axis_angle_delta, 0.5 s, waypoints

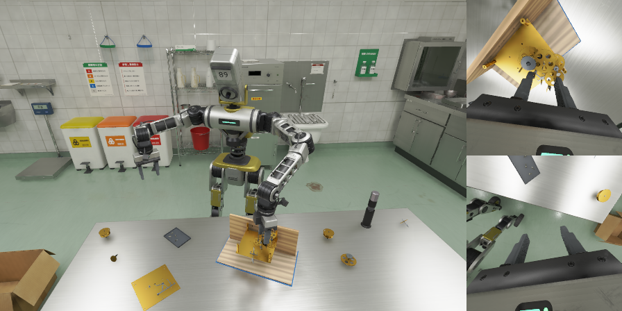R 430 -299 1038, -1 0 -100, 77 -64 -1, 63. L 559 294 940, 1 -2 -100, 83 55 0, 42. Base. Camera 1283 409 1650, -85 -28 -44, -31 95 0

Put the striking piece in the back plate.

right position: -0.1 -0.1 0.0
left position: -0.1 0.0 -3.0; rotation: 0.60 -0.60 -0.53 0.6; gripper: 3.2
